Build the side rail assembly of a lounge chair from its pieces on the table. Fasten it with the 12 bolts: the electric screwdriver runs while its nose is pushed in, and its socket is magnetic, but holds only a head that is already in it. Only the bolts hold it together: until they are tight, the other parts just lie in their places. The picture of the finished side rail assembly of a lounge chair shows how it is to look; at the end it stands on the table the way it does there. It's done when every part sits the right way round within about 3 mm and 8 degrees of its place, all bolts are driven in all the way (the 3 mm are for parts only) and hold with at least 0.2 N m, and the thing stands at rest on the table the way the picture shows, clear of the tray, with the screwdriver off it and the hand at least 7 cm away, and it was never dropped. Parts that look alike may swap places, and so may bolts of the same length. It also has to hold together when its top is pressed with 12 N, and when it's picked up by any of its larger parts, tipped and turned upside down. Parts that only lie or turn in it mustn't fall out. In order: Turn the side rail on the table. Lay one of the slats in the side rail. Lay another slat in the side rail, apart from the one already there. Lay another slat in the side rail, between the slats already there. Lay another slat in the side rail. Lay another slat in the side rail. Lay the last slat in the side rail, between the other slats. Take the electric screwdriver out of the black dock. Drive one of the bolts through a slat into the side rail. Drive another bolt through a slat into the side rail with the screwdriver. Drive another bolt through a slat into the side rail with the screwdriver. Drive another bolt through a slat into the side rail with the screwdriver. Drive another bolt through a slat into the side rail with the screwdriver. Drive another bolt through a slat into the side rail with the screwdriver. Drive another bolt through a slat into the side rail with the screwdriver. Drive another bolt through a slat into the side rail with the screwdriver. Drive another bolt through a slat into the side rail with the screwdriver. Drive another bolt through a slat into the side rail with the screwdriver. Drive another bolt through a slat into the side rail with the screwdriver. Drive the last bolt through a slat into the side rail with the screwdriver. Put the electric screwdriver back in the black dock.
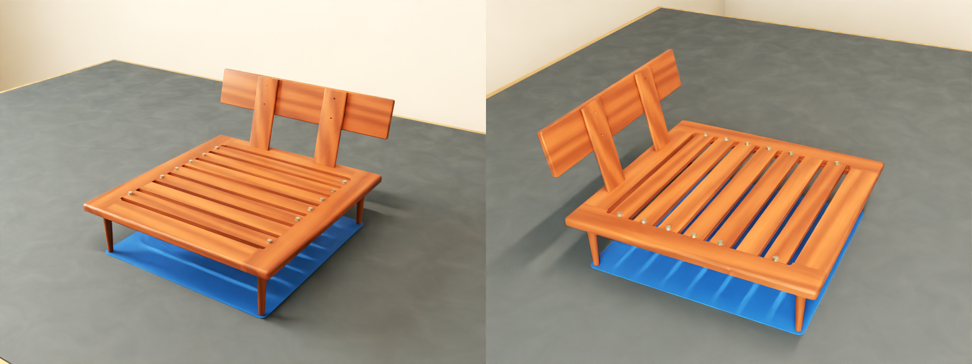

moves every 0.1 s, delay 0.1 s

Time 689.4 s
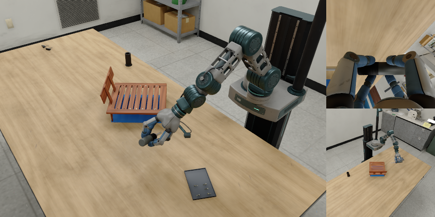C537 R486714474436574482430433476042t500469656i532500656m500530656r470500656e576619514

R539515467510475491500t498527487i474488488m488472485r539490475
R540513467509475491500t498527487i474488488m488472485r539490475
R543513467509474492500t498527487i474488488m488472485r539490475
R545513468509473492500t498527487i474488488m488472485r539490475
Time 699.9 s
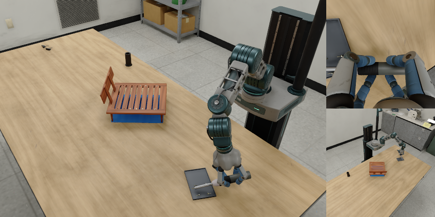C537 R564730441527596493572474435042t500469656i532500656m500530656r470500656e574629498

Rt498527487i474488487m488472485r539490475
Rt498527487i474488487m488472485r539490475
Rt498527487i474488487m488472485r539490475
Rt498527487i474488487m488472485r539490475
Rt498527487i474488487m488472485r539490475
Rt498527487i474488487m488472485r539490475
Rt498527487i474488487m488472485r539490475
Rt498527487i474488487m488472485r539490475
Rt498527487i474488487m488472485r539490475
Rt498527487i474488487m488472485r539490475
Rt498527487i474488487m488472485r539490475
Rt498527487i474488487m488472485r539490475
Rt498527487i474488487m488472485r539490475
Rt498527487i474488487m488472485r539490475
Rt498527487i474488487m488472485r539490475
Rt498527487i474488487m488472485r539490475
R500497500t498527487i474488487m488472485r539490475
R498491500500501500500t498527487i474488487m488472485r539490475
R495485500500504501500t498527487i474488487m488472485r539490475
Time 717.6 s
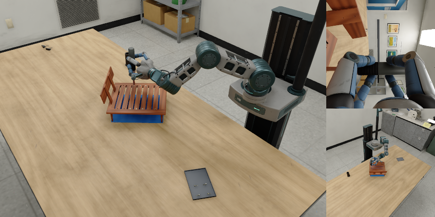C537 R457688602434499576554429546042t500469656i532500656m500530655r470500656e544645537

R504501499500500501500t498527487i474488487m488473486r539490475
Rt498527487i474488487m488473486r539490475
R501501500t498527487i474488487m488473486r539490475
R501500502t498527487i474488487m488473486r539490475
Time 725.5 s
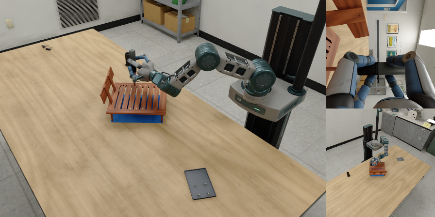C537 R458690602434498575554429546042t500469656i532500656m500530656r470500656e544648537

Rt498527487i474488487m488473486r539490475
Rt498527487i474488487m488473486r539490475
Rt498527487i474488487m488473486r539490475
Rt498527487i474488487m488473486r539490475e495499501
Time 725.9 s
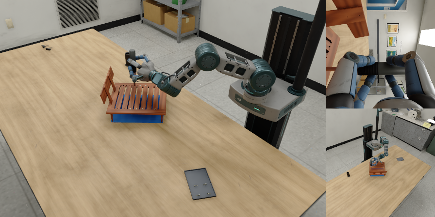C537 R458690602434498576554429546042t500469656i532500656m500530656r470500656e544648537

Rt498527487i474488487m488473486r539490475
Rt498527487i474488487m488473486r539490475
Rt498527487i474488487m488473486r539490475
Rt498527487i474488487m488473486r539490475
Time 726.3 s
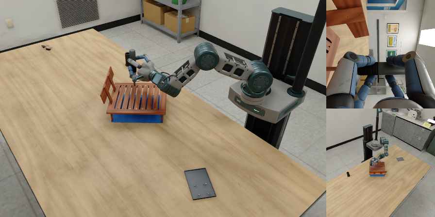C537 R458690602435498576554430546042t500469656i532500656m500530656r470500656e542647537

Rt498527487i474488487m488473486r539490475
Rt498527487i474488487m488473486r539490475
Rt498527487i474488487m488473486r539490475
Rt498527487i474488487m488473486r539490475
Rt498527487i474488487m488473486r539490475
R500503500t498527487i474488487m488473486r539490475
R500501500t498527487i474488487m488473486r539490475
R500499500t498527487i474488487m488473486r539490475
R500498501t498527487i474488487m488473486r539490475
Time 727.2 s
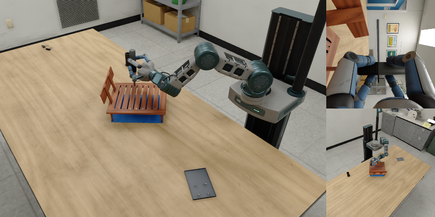C537 R458690602435498576554430546042t500469656i532500656m500530656r470500656e543646537

R500497500t498527487i474488487m488473486r539490475
R500496500t498527487i474488487m488473486r539490475
R500494500t498527487i474488487m488473486r539490475
R500492500t498527487i474488487m488473486r539490475
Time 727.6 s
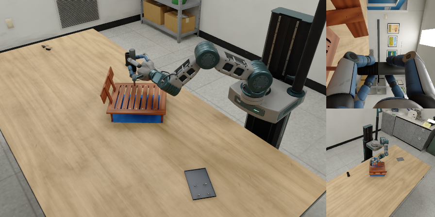C537 R457689602434499576554429546042t500469656i532500656m500530656r470500656e543645537

R500492500t498527487i474488487m488473486r539490475
R500493500t498527487i474488487m488473486r539490475
R500494500t498527487i474488487m488473486r539490475
Rt498527487i474488488m488473486r539490475
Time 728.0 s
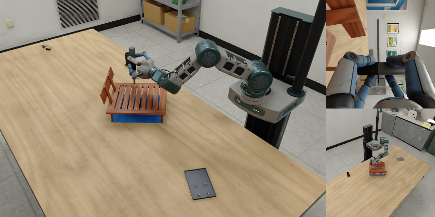C537 R457686602434499576554429546042t500469656i532500656m500530656r470500656e544644537

R500498500t498527487i474488488m488473486r539490475
Rt498527487i474488487m488473486r539490475
Rt498527487i474488487m488473486r539490475
Rt498527487i474488487m488473486r539490475
Rt498527487i474488488m488473486r539490475
Rt498527487i474488488m488473486r539490475
Rt498527487i474488488m488473486r539490475
Rt498527487i474488488m488473486r539490475
Rt498527487i474488488m488473486r539490475
Rt498527487i474488488m488473486r539490475
Rt498527487i474488487m488473486r539490474
Rt498527487i474488487m488473486r539490474
Rt498527487i474488488m488473486r539490475
Rt498527487i474488488m488473486r539490475
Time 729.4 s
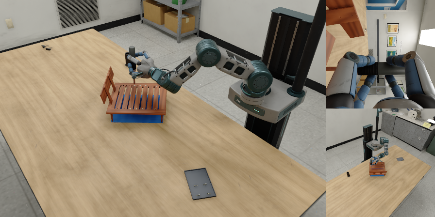C537 R457686602434499576554429546042t500469656i532500656m500530656r470500656e544643537

Rt498527487i474488487m488473486r539490475
Rt498527487i474488487m488473486r539490475
Rt498527487i474488488m488473486r539490475
Rt498527487i474488488m488473486r539490475
Rt498527487i474488488m488473486r539490475
Rt498527487i474488488m488473486r539490475
Rt498527487i474488488m488473486r539490475
Rt498527487i474488488m488473486r539490475
Rt498527487i474488488m488473486r539490475
Rt498527487i474488488m488473486r539490475
Rt498527487i474488488m488473486r539490475
Rt498527487i474488488m488473486r539490475
Rt498527487i474488488m488473486r539490475
Rt498527487i474488488m488473486r539490475
Rt498527487i474488488m488473486r539490475
Rt498527487i474488488m488473486r539490475
Rt498527487i474488488m488473486r539490475
Rt498527487i474488488m488473486r539490475
Rt498527487i474488488m488473486r539490475
Rt498527487i474488488m488473486r539490475
Rt498527487i474488488m488473486r539490475
Rt498527487i474488488m488473486r539490475
Rt498527487i474488487m488473486r539490474
Rt498527487i474488487m488473486r539490474
Rt498527487i474488488m488473486r539490475
Rt498527487i474488488m488473486r539490475
Rt498527487i474488488m488473486r539490475
Rt498527487i474488488m488473486r539490475
Rt498527487i474488488m488473486r539490475
Rt498527487i474488487m488473486r539490474
Rt498527487i474488487m488473486r539490474
Rt498527487i474488488m488473486r539490475
Rt498527487i474488488m488473486r539490475
Rt498527487i474488488m488473486r539490475
Rt498527487i474488488m488473486r539490475
Rt498527487i474488487m488473486r539490474
Rt498527487i474488487m488473486r539490474
Rt498527487i474488488m488473486r539490475
Rt498527487i474488488m488473486r539490475
Rt498527487i474488488m488473486r539490475
Rt498527487i474488487m488473486r539490474
Rt498527487i474488487m488473486r539490474
Rt498527487i474488488m488473486r539490475
R500500500t498527487i474488488m488473486r539490475
Rt498527487i474488488m488473486r539490475
Rt498527487i474488487m488473486r539490474e495497500
Rt498527487i474488487m488473486r539490474
Rt498527487i474488488m488473486r539490475e493495499
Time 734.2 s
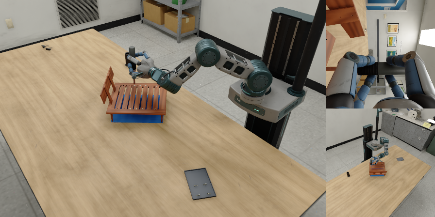C537 R457686602434499576554429546042t500469656i532500656m500530656r470500656e544643537

Rt498527487i474488488m488473486r539490475
Rt498527487i474488488m488473486r539490475e493495499
R501500500t498527487i474488487m488473486r539490474
R500498500t498527487i474488487m488473486r539490474
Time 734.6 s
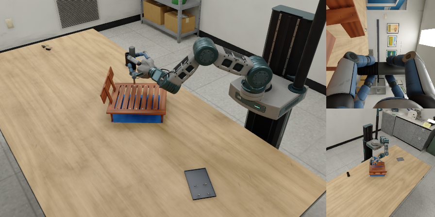C537 R457686602435499576554429546042t500469656i532500656m500530656r470500656e541641537

Rt498527487i474488488m488473486r539490475
Rt498527487i474488488m488473486r539490475
Rt498527487i474488488m488473486r539490475
Rt498527487i474488487m488473486r539490474
Rt498527487i474488487m488473486r539490474
Rt498527487i474488488m488473486r539490475
Rt498527487i474488488m488473486r539490475
Rt498527487i474488488m488473486r539490475
Rt498527487i474488487m488473486r539490474
Rt498527487i474488487m488473486r539490474
Rt498527487i474488488m488473486r539490475
Rt498527487i474488488m488473486r539490475
Rt498527487i474488488m488473486r539490475
Rt498527487i474488487m488473486r539490474
Rt498527487i474488487m488473486r539490474
Rt498527487i474488488m488473486r539490475
Rt498527487i474488488m488473486r539490475
Rt498527487i474488488m488473486r539490475
Rt498527487i474488487m488473486r539490474
Rt498527487i474488487m488473486r539490474
Rt498527487i474488488m488473486r539490475
Rt498527487i474488488m488473486r539490475
Rt498527487i474488488m488473486r539490475
Rt498527487i474488487m488473486r539490474
Rt498527487i474488487m488473486r539490474
Rt498527487i474488488m488473486r539490475
Rt498527487i474488488m488473486r539490475
Rt498527487i474488488m488473486r539490475
Rt498527487i474488487m488473486r539490474
Rt498527487i474488487m488473486r539490474
Rt498527487i474488488m488473486r539490475
Rt498527487i474488488m488473486r539490475
Rt498527487i474488488m488473486r539490475
Rt498527487i474488487m488473486r539490474
Rt498527487i474488487m488473486r539490474
Rt498527487i474488488m488473486r539490475
Rt498527487i474488488m488473486r539490475
Rt498527487i474488488m488473486r539490475
Rt498527487i474488487m488473486r539490474
Rt498527487i474488487m488473486r539490474
R501496499t498527487i474488488m488473486r539490475
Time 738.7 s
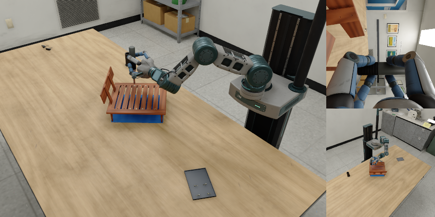C537 R457686602434499576554429546042t500469656i532500656m500530656r470500656e541641537

R501489496500499499500t498527487i474488488m488473486r539490475
R504484487499498497500t498527487i474488488m488473486r539490475
R509482473497496494500t498527487i474488487m488473486r539490474
R513484459496494492500t498527487i474488487m488473486r539490474
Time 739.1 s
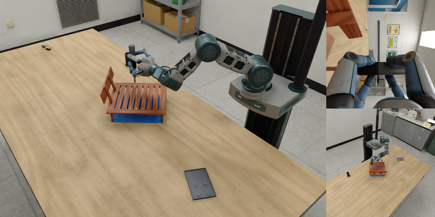C537 R458682598433502574551428548042t500469656i532500656m500530656r470500656e543637536

R515486450495492491500t498527487i474488488m488473486r539490475
R514491447495492489500t498527487i474488488m488473486r539490475
R514496445495492489500t498527487i474488488m488473486r539490475
R514502445495492489500t498527487i474488487m488473486r539490474
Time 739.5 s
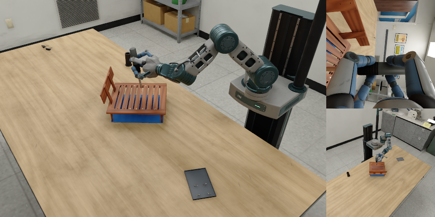C537 R465678574426519564532426559042t500469656i532500656m500530656r470500656e561621527

R514506446494491488500t498527487i474488487m488473486r539490474
R514508449494491488500t498527487i474488488m488473486r539490475
R514508449495492489500t498527487i474488488m488473486r539490475
R515508447495492489500t498527487i474488488m488473486r539490475
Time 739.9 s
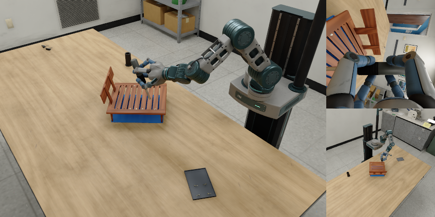C537 R471681552423536553512427567042t500469656i532500656m500530656r470500656e572615522

R515509445495492489500t498527487i474488487m488473486r539490474
R515512446495492489500t498527487i474488487m488473486r539490474
R513516447495492489500t498527487i474488488m488473486r539490475
R512517448494492489500t498527487i474488488m488473486r539490475
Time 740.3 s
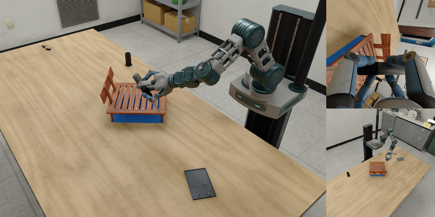C537 R477687529424551541493432573042t500469656i532500656m500530656r470500656e578613517

R513518449494492489500t498527487i474488488m488473486r539490475
R513518449495492489500t498527487i474488487m488473486r539490474
R513518450495491489500t498527487i474488487m488473486r539490474
R513517450495491490500t498527487i474488488m488473486r539490475
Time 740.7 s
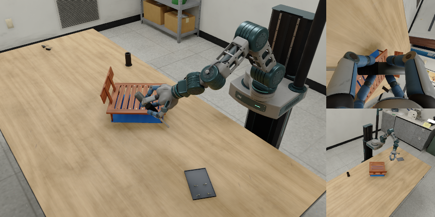C537 R481694510429564530476439575042t500469656i532500656m500530656r470500656e580614514

R513516451495492490500t498527487i474488488m488473486r539490475
R513517450495492489500t498527487i474488488m488473486r539490475
R513518449494492489500t498527487i474488487m488473486r539490474
R512518448494492489500t498527487i474488487m488473486r539490474
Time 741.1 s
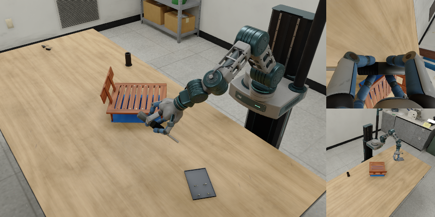C537 R487702488437576517459449575042t500469656i532500656m500530656r470500656e580616509

R511518447495492489500t498527487i474488488m488473486r539490475
R510518448495491489500t498527487i474488488m488473486r539490475
R511516450494491489500t498527487i474488487m488473485r539490474
R512515452494492490500t498527487i474488487m488473486r539490474
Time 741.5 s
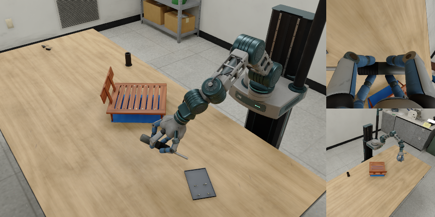C537 R493712463451587502441465572042t500469656i532500656m500530656r470500656e575623501

R512516452494492490500t498527487i474488487m488473486r539490474
R511517450494492489500t498527487i474488487m488473486r539490474
R511517449495492489500t498527487i474488487m488473486r539490474
R512519453495492491500t498527487i474488487m488473486r539490474
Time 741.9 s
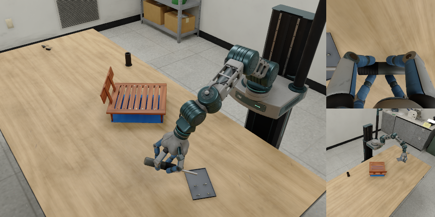C537 R498719442465593491429480567042t500469656i532500656m500530656r470500656e569633495

R511522460495493492500t498527487i474488487m488473486r539490474
R508522472496495494500t498527487i474488487m488473486r539490474
R506521485497497496500t498527487i474488487m488473486r539490474
R505518494t498527487i474488487m488473486r539490474
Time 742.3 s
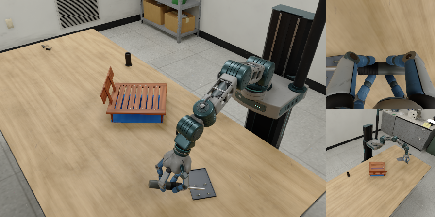C537 R502728429474595485423489563042t500469656i532500656m500530656r470500656e565643491

R504513499t498527487i474488487m488473486r539490474
R502509500t498527487i474488487m488473486r539490474
R501505501t498527487i474488487m488473486r539490474
R501502501t498527487i474488488m488473486r539490475
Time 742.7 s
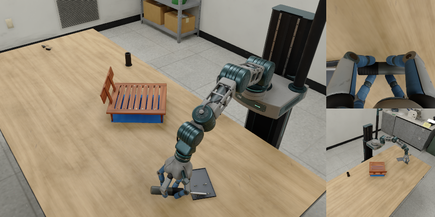C537 R503733429475595484422490562042t500469656i532500656m500530656r471500655e564646490

R501501501t498527487i474488487m488473486r539490475
R501501501t498527487i474488487m488473486r539490475
R501500501t498527487i474488487m488473486r539490475
Rt498527487i474488487m488473486r539490475
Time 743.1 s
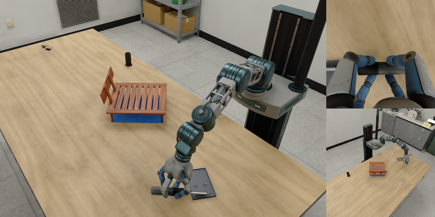C537 R504734429475596483422491562042t500469656i532500656m500530656r471500655e564646491

Rt498527487i474488487m488473486r539490475
Rt498527487i474488487m488473486r539490475
Rt498527487i474488487m488473486r539490475
Rt498527487i474488487m488473486r539490475
Rt498527487i474488487m488473486r539490475
Rt498527487i474488487m488473486r539490475
Rt498527487i474488487m488473486r539490475
Rt498527487i474488487m488473486r539490475
Rt498527487i474488487m488473486r539490475
Rt498527487i474488487m488473486r539490475
Rt498527487i473488487m488473486r539490475
Rt498527487i473488487m488473486r539490475
Rt498527487i473488487m488473486r539490475
Rt498527487i473488487m488473486r539490475
Rt498527487i473488487m488473486r539490475
Rt498527487i473488487m488473486r539490475
Rt498527487i473488487m488473486r539490475
Rt498527487i473488487m488473486r539490475
Rt498527487i473488487m488473486r539490475
Rt498527487i473488487m488473486r539490475
Rt498527487i473488487m488473486r539490475
Rt498527487i473488487m488473486r539490475
Rt498527487i473488487m488473486r539490475
Rt498527487i473488487m488473486r539490475
Rt498527487i473488487m488473486r539490475
R501499500t498527487i473488487m488473486r539490475
R502498499t498527487i473488487m488473486r539490475
R502498499t498527487i473488487m488473486r539490475
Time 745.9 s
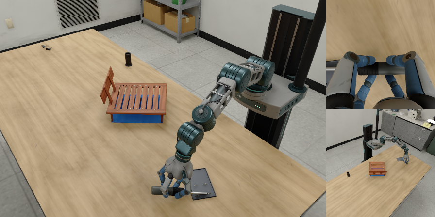C537 R504734429476596484422491562042t500469656i532500656m500530656r471500655e564645491

R502498500t498527487i473488487m488473486r539490475
R502499501t498527487i473488487m488473486r539490475
R502499501t498527487i473488487m488473486r539490475
R502499500t498527487i473488487m488473486r539490475
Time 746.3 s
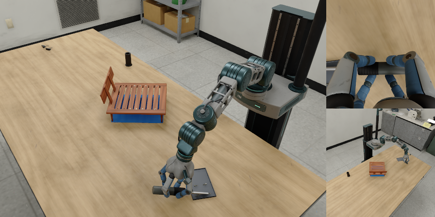C537 R505733429475595483422491562042t500469656i532500656m500530656r471500655e565644491

R502499500t498527487i473488487m488473486r539490475
R504499500t498527487i473488487m488473486r539490475
R505499501t498527487i473488487m488473486r539490475
R506499501t498527487i473488487m488473486r539490475
